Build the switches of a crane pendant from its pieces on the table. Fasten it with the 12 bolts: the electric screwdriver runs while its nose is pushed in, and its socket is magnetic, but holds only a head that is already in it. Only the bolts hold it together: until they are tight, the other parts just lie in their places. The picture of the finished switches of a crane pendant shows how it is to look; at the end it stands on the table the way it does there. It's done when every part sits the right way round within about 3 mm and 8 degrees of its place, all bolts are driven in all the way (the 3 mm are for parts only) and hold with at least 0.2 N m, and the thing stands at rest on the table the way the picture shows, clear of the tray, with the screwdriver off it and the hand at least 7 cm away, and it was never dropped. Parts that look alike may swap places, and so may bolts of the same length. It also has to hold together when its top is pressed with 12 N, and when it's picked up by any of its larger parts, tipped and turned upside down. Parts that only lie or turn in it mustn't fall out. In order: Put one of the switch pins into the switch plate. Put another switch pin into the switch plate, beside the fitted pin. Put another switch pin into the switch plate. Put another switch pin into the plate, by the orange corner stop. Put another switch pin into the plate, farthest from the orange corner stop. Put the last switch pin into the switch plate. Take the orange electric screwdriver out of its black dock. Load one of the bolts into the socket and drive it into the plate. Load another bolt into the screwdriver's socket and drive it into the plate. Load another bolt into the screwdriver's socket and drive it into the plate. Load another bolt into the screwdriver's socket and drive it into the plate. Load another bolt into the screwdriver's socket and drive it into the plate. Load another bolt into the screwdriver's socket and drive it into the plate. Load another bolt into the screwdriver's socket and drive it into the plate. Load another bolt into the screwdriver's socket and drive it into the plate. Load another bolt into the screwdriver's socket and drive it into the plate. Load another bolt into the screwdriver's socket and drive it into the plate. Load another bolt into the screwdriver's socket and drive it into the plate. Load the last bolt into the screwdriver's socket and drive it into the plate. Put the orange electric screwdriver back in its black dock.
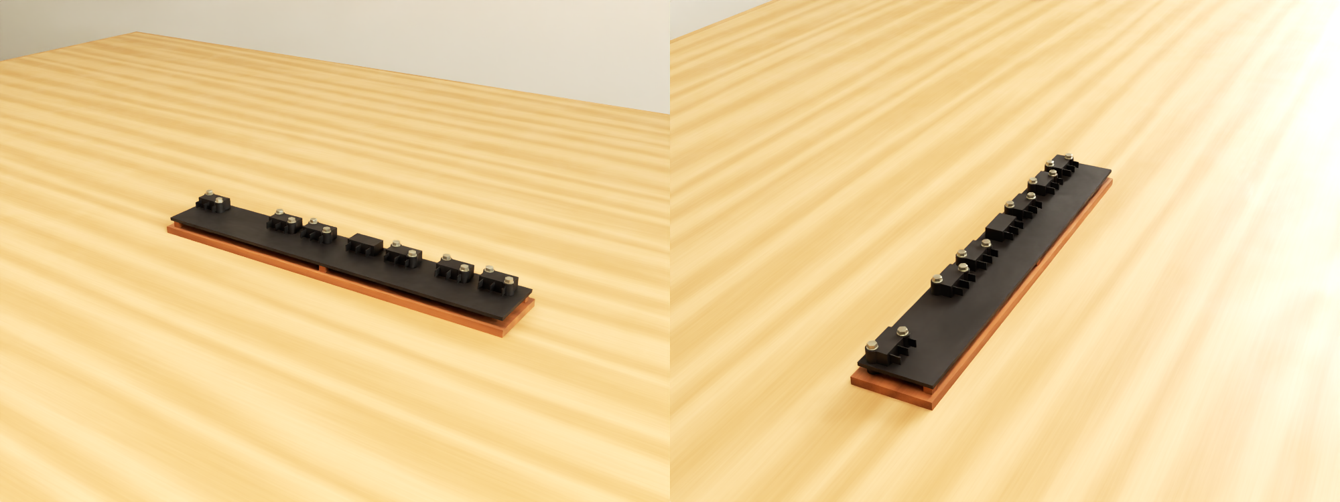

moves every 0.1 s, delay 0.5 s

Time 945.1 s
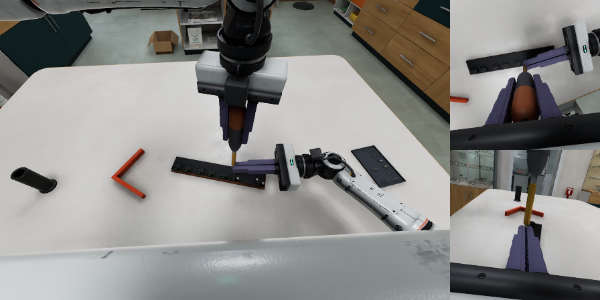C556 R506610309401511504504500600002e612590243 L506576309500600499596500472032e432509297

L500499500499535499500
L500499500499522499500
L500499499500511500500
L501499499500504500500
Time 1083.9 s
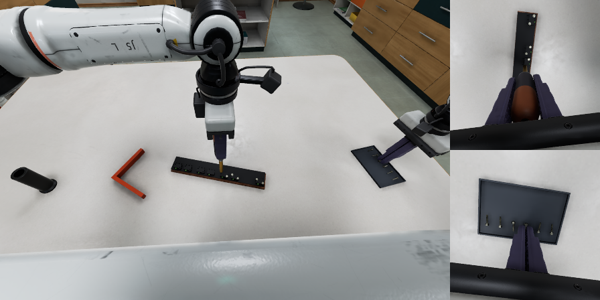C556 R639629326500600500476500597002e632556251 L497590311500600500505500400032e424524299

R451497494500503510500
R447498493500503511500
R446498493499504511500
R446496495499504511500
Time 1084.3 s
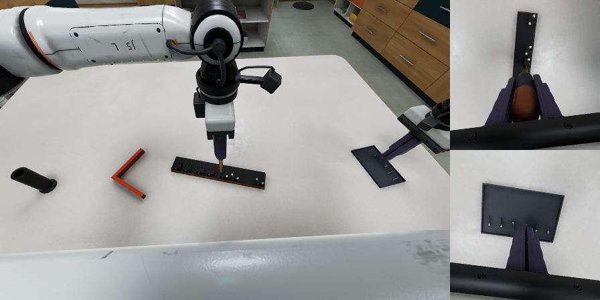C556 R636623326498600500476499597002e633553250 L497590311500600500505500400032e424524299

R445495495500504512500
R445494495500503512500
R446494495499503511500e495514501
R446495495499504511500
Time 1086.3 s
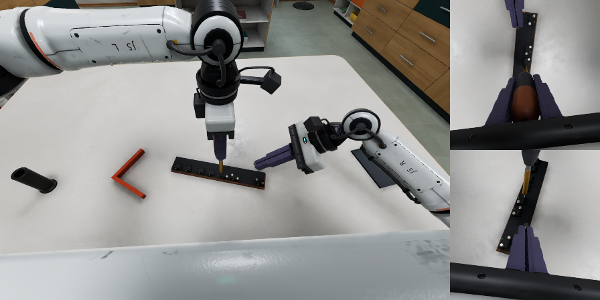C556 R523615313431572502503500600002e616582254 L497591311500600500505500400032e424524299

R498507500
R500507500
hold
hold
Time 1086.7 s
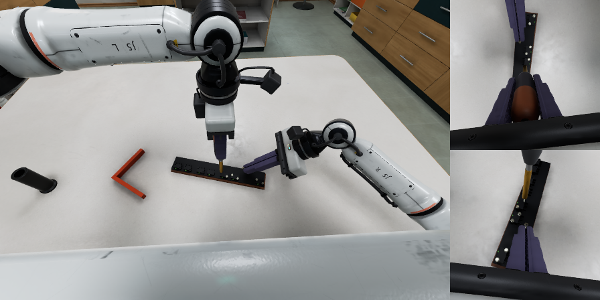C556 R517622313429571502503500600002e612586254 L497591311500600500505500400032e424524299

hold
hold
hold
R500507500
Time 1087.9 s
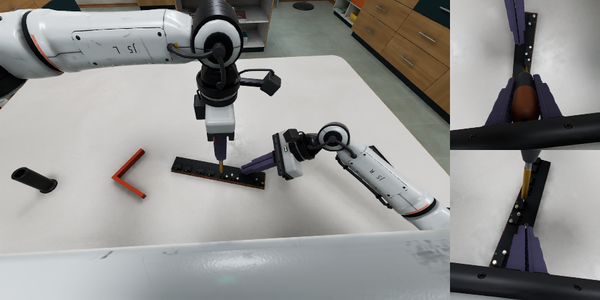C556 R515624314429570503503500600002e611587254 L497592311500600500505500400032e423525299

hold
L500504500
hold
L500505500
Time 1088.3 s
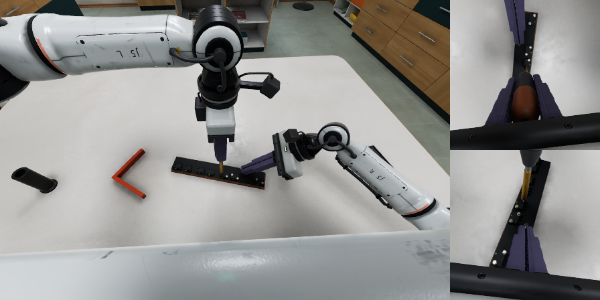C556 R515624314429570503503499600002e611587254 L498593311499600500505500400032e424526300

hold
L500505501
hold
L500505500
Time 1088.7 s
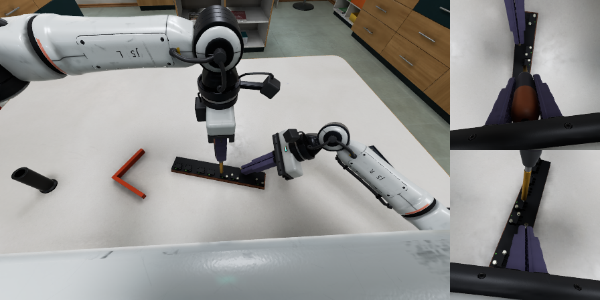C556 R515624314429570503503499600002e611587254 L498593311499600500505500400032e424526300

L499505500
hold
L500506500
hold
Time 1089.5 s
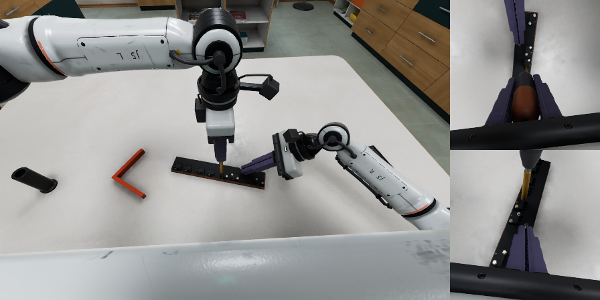C556 R515624314429570503503499600002e611587254 L498594311500600500505500400032e424526300

hold
L499506501
hold
hold
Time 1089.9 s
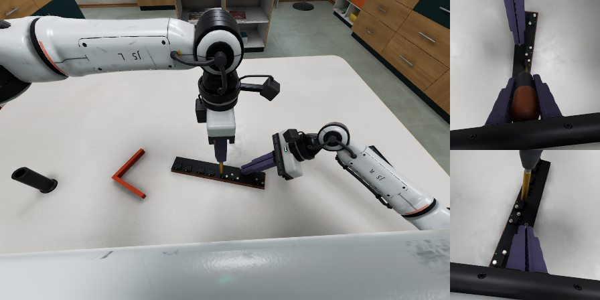C556 R515624314429570503503499600002e611587254 L498594311499600501505501400032e424526300

L500506500
hold
hold
hold
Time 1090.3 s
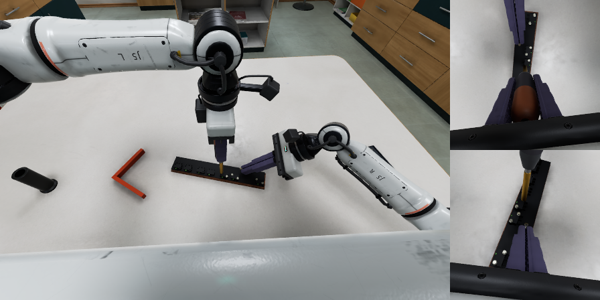C556 R515624314429570503503499600002e611587254 L498594311499600500505500400032e424526300

hold
hold
hold
hold
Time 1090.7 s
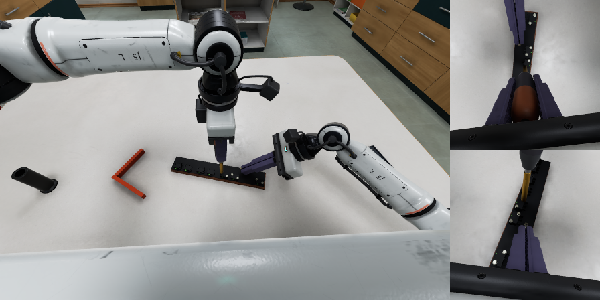C556 R515624314429570503503499600002e611587254 L498594311499600500505500400032e424526300

L500506500
hold
hold
hold
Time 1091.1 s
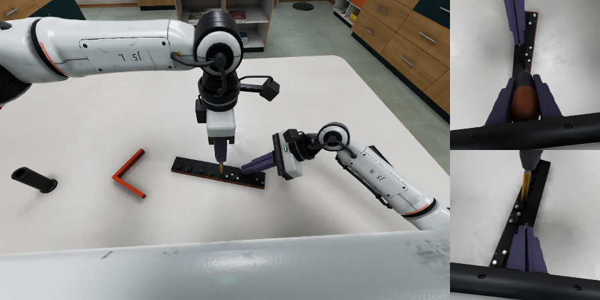C556 R515624314429570503503499600002e611587254 L498594311499600500505500400032e424526300

hold
hold
hold
L499506500
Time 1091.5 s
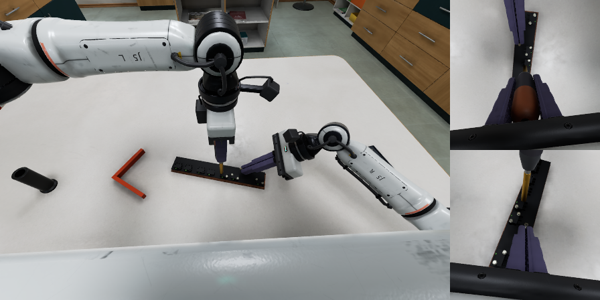C556 R515624314429570503503499600002e611587254 L498594311499600500505500400032e424526300

hold
hold
hold
hold
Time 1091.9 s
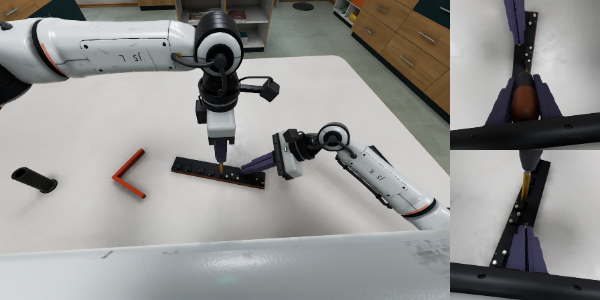C556 R515624314429570503503499600002e611587254 L498594311499600500505500400032e424526300

hold
hold
hold
L500506500
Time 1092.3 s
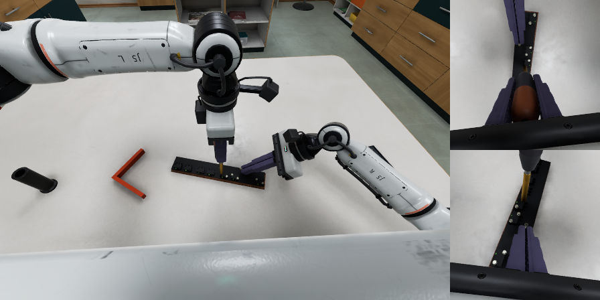C556 R515624314429570503503499600002e611587254 L498594311500600501505501400032e424527300

hold
hold
hold
hold
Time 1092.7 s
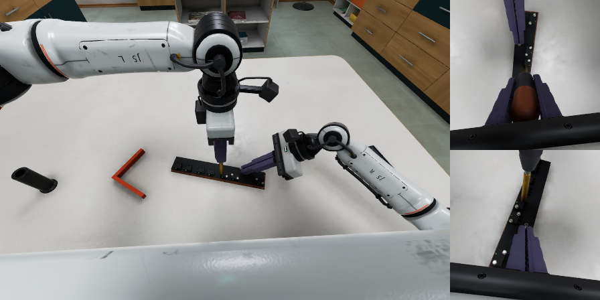C556 R515624314429570503503499600002e611587254 L498595311500600500505501400032e424527300

hold
hold
L500505500499502500500
hold
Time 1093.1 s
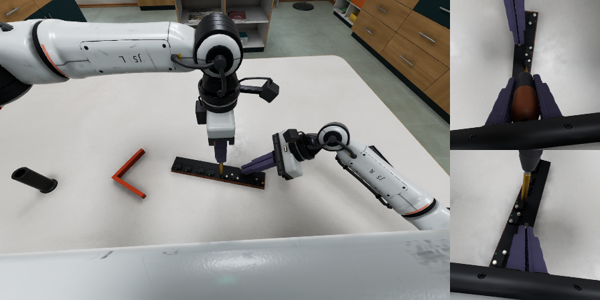C556 R515624314429570503503499600002e611587254 L498595311499600501505501400032e424527300

L500506500
hold
hold
hold
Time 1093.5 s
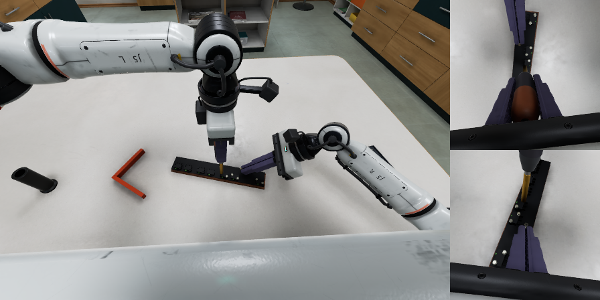C556 R515624314429570503503499600002e611587254 L498595311500600500506500400032e424527300

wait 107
L500505500
L500504500
L500501500
L500496500
L500492500
L500488500
L500481500
R501505499 L499479502500499500500
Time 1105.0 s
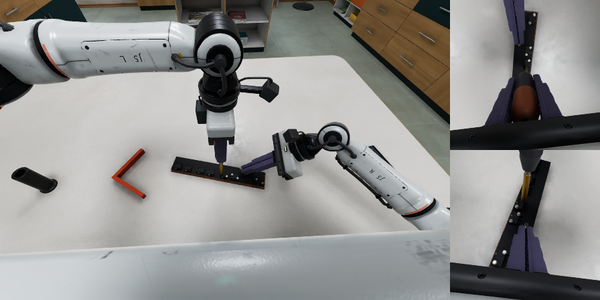C556 R515624314429570503503499600002e611587254 L498595311499600500505500400032e424527300

R503502499 L497480502500493500500
R504496499 L494483501500484500500
R502490500499500501500 L490485501500471500500
R497486501500499504500 L485486501500459500500
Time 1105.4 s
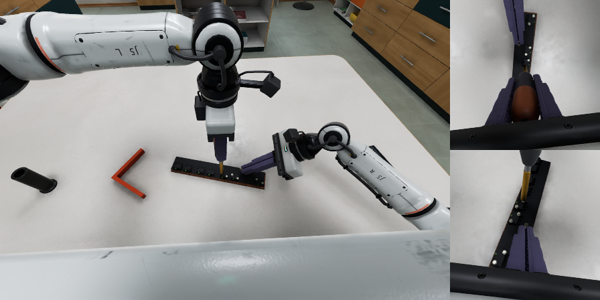C556 R515624314429570503503500600002e611587254 L498592311500600500505500400032e424525299

R488488500500497510500 L481487501500452500500
R475491499499496517500 L480487501500448500500
R465492500498495522500 L481487502500449501500
R461490500498494525500e468525498 L482488501500454501500
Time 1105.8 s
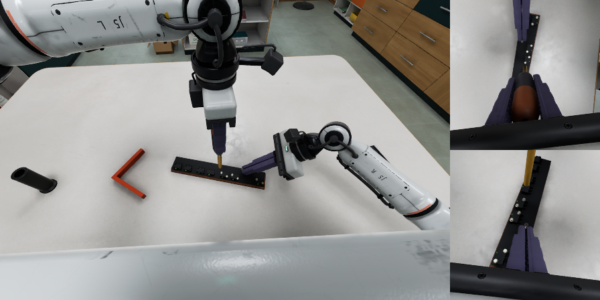C556 R516623313429571502504500600002e611586254 L496583311500600500517500401032e423521298

R461490500499494526500 L486491500500464500500
R463490500499495525500 L492494500500478500500
R468491500499496520500 L497497500500490500500
R475493499500497514500
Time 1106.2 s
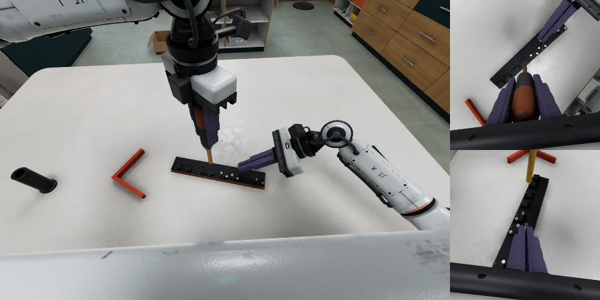C556 R510618313420559499500501600002e609589254 L489577312501600500577499436032e415516295

R480494498500498508500
R484496497 L500499500500500500500
R489497498
R493499499
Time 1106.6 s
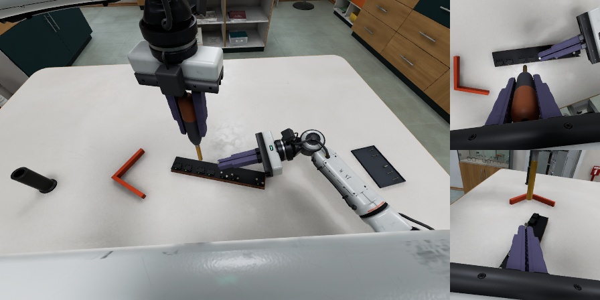C556 R494613313404525489490502599002e594599254 L483573312500600500599500485032e411513293

R496500499
hold
hold
R500500500500500501500
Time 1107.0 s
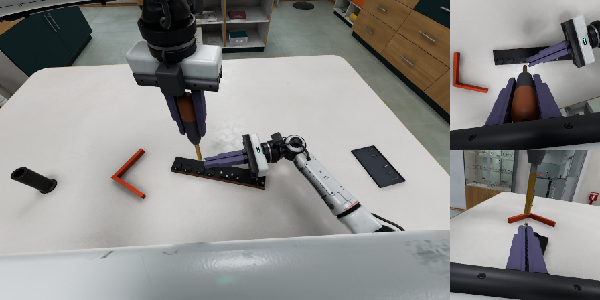C556 R484611312402511486486501599002e585602255 L482573312500600500599500487032e410513292

hold
hold
hold
hold
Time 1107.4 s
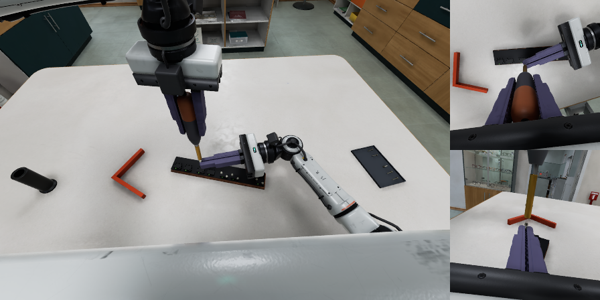C556 R482610312402511486486501599002e584602255 L482573312500600500599500487032e410513292

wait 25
L500500500
L500502500
L500504500
L500505500
L500504499
L499503499
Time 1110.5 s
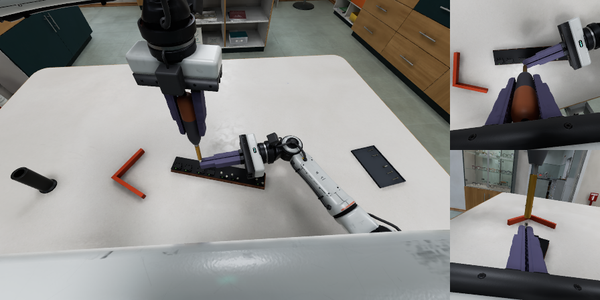C556 R482610312401510486486501599002e584602255 L482573312500600500599500487032e410513292

L499502500
L500501500
L500500500500507500500
L500499500500517500500e501499500
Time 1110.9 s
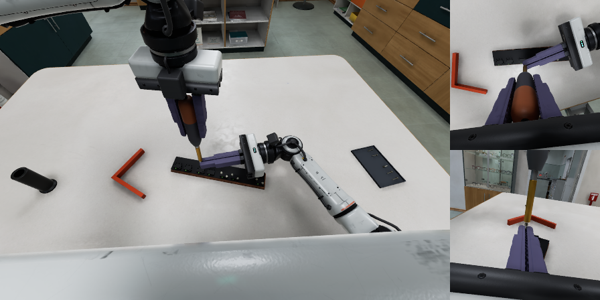C556 R482610312401510486486501599002e584602255 L483575312500600500599500487032e410514293

L500499500500531500500
L500499500500543500500
L501499499500550500500
L501499499500553500500
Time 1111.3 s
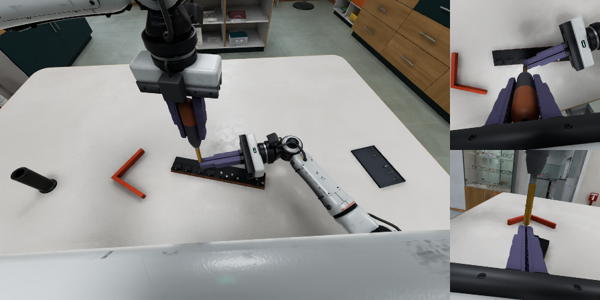C556 R482610312401510486486501599002e584602255 L482576312500600500599500487032e410514293

L501499499500551500500
L500499500499546500500
L500499500499534500500
L501499500500519500500
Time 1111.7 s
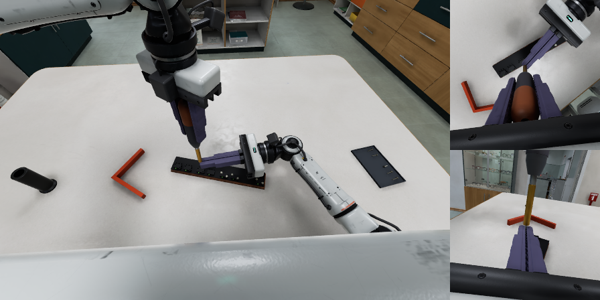C556 R482610312401510486486501599002e584602255 L482576312500600500578500438032e410516293

L501500499500509500500
hold
L500500500
R500499500
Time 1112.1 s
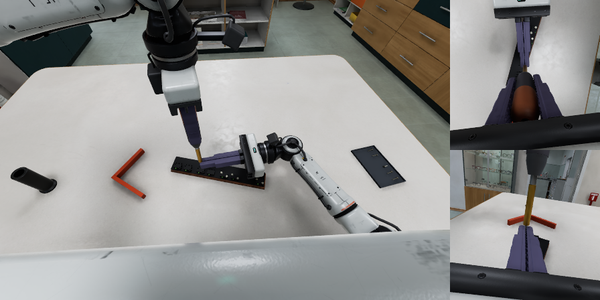C556 R482610312401510486486501599002e584602255 L482576312500600500517500401032e410519294

hold
hold
hold
hold
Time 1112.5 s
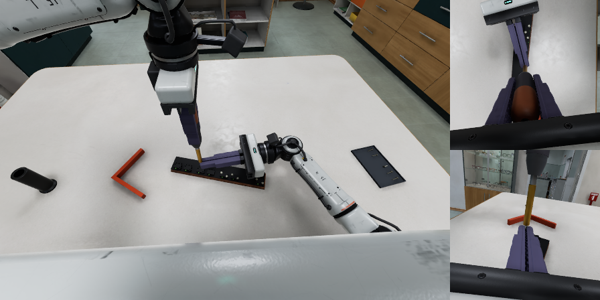C556 R482610312401510486486501599002e584602255 L483577312499600500505500400032e411520294

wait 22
R500499500500500500515
R500500500500500500511
hold
hold
hold
hold
hold
R502500500
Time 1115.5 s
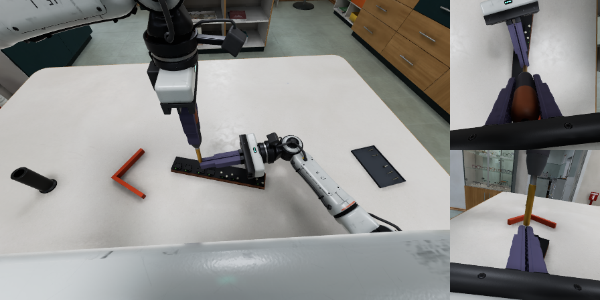C556 R482610312402511486486501599002e584602255 L482577312500600500505500400032e411520294

R506499500
R513498501
R520498503
R527499505495501497500 L500500500
R531501505489502492500 L500502500
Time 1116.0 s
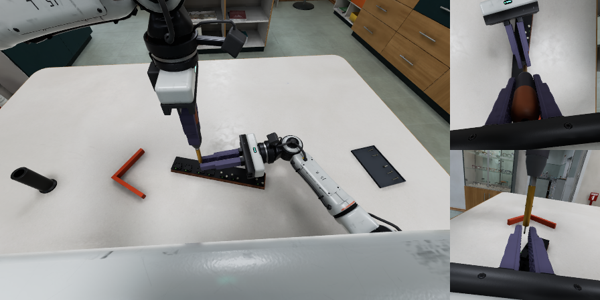C556 R482610312401510486486501599013e584602255 L483577312500600500505500400032e411520294

R537502505482503487500 L500508499
R545502506475505483500 L500515499e498504500
R550503507472508481500e535476504 L500519500
R552504508472510480500 L499520500
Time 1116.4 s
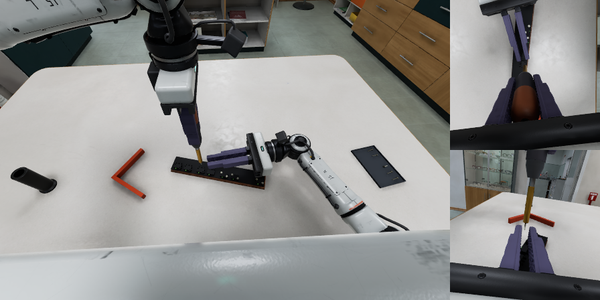C556 R489609313402511486487502599013e587601254 L483577312500600500505500400032e410520294

R552504509472512480500 L499516499
R552503509473514480496 L500509500
R553503508474516480500 L500503500
R553504508475518480500 L500500500
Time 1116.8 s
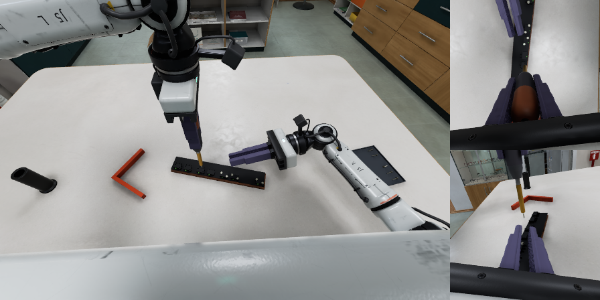C556 R507610316405528487497534594013e600594256 L483582312500600500505500400032e410522294

R553505509476519481504
R554504509477521481500
R554503508478522481500
R555503508480524481500
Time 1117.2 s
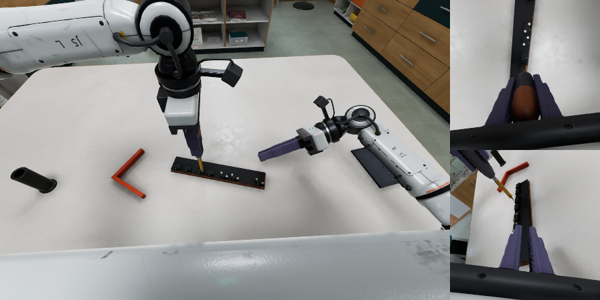C556 R530612320415551489530565570013e614582257 L482588312500600500505500400032e410525294

R555502509482525481500
R555502508483526481500
R554502508485527481500
R554502507487528481500
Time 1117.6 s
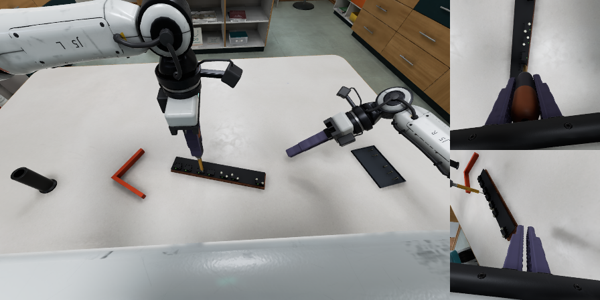C556 R554614323430570491565570530007e623570258 L482588312500600500505500400032e409525294

R556501508489530482500
R557501510490531482500
R556501510492531482500
R555501509494531482500
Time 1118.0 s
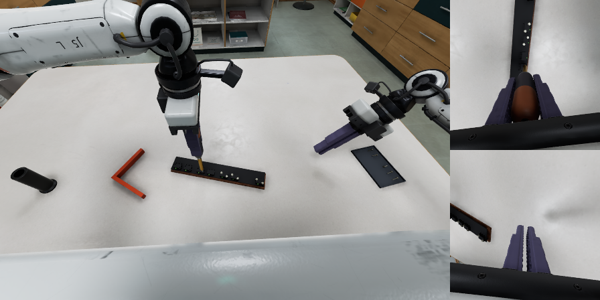C556 R576615327446584493584553488007e628560258 L482588312500600500505500400032e409525294

R554501508496531483500
R551502508499530484500
R540506507500524487500
R526511505500515491500
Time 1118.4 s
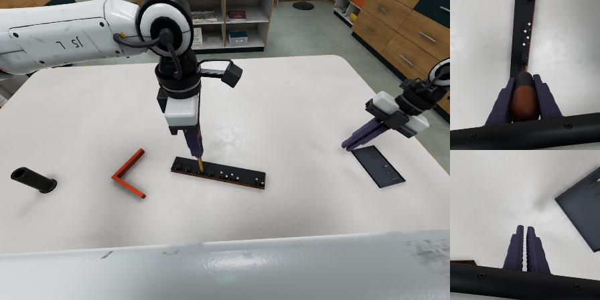C556 R603615331471596496576520438007e630555259 L482588312500600500505500400032e409525294

R513515503501508495500
R504517501
R500515499
R499510499
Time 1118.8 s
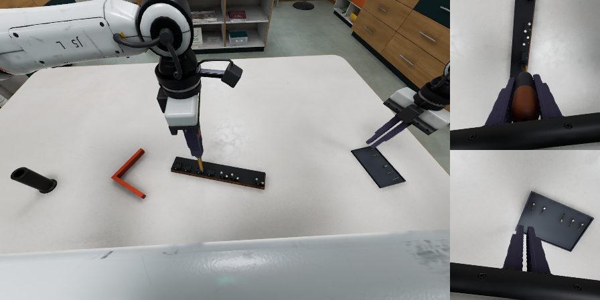C556 R626616334494600499542502409007e630552260 L482588312500600500505500400032e409525294

R500505500
R500502500
hold
hold
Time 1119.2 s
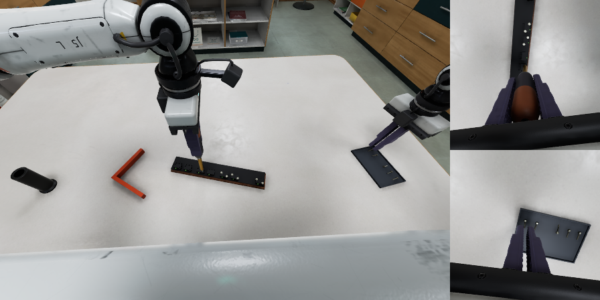C556 R631622335500600500532500405007e629553260 L482588312500600500505500400032e409525294

hold
hold
hold
hold
hold
